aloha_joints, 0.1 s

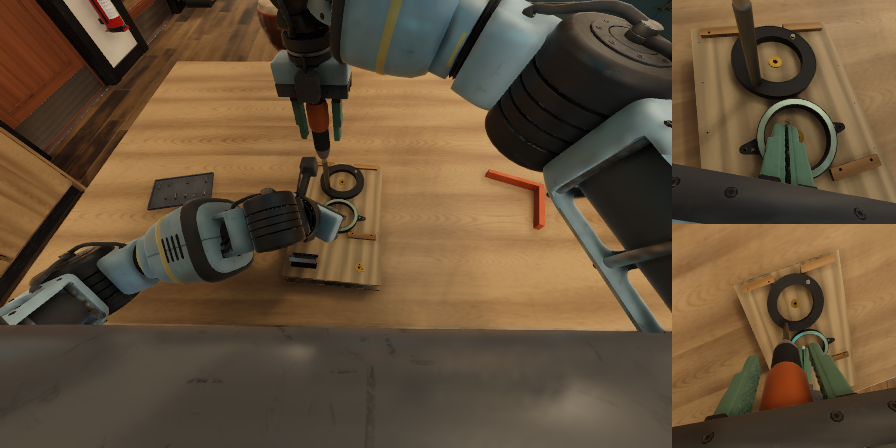R joints 126 -4 -83 56 -88 103 69, 569 33 191, -6 -6 -100, -17 -98 7, 52. L joints 78 27 -68 124 24 -83 -130, 484 15 49, 58 -33 -75, -50 -87 1, 2. Torso joints 350. Base. Camera 199 0 475, 51 1 -86, 1 -100 0
[1.357, 0.463, -1.184, 2.159, 0.426, -1.440, -2.268, 0.02, 2.198, -0.065, -1.453, 0.969, -1.543, 1.798, 1.209, 0.47, 0.350, 0.000, 0.000, 0.000]

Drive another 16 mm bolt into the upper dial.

[1.349, 0.463, -1.195, 2.131, 0.432, -1.439, -2.274, 0.00, 2.200, -0.068, -1.457, 0.956, -1.537, 1.801, 1.585, 0.47, 0.350, 0.000, 0.000, 0.000]
